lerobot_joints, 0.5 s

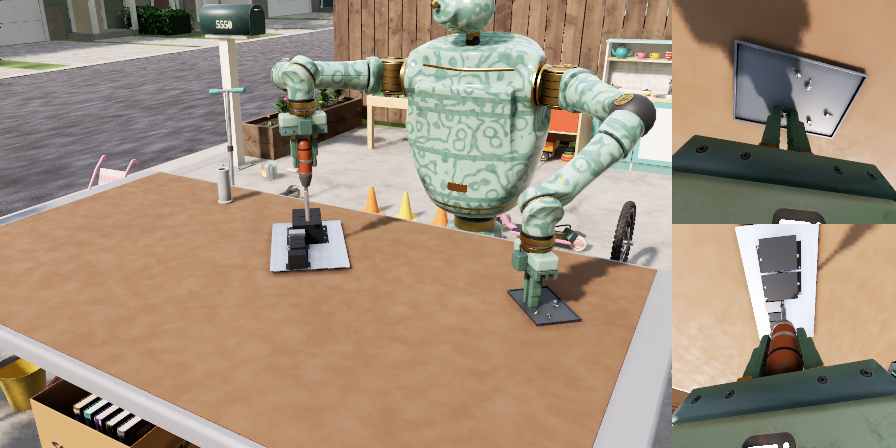R joints 106 45 -86 93 134 -119 43, 542 -245 237, 1 1 -100, -71 71 0, 35. L joints 102 45 -124 80 116 -68 4, 546 334 15, -1 0 -100, 74 67 -1, 10. Torso joints 265. Base. Camera 1736 634 662, -77 -51 -37, -54 84 -3
{"right_j1.pos": 106.0, "right_j2.pos": 44.8, "right_j3.pos": -86.3, "right_j4.pos": 92.6, "right_j5.pos": 134.2, "right_j6.pos": -118.8, "right_j7.pos": 43.2, "right_grip.pos": 32, "left_j1.pos": 102.2, "left_j2.pos": 44.8, "left_j3.pos": -123.9, "left_j4.pos": 80.4, "left_j5.pos": 116.5, "left_j6.pos": -68.3, "left_j7.pos": 3.7, "left_grip.pos": 9, "t1.pos": 265.2, "forward.pos": 0.0, "left.pos": 0.0, "turn_left.pos": 0.0}

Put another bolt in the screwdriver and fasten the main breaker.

{"right_j1.pos": 106.0, "right_j2.pos": 44.8, "right_j3.pos": -86.3, "right_j4.pos": 92.5, "right_j5.pos": 134.3, "right_j6.pos": -118.8, "right_j7.pos": 43.3, "right_grip.pos": 0, "left_j1.pos": 101.5, "left_j2.pos": 43.2, "left_j3.pos": -123.4, "left_j4.pos": 78.7, "left_j5.pos": 117.0, "left_j6.pos": -68.4, "left_j7.pos": 3.7, "left_grip.pos": 9, "t1.pos": 265.2, "forward.pos": 0.0, "left.pos": 0.0, "turn_left.pos": 0.0}
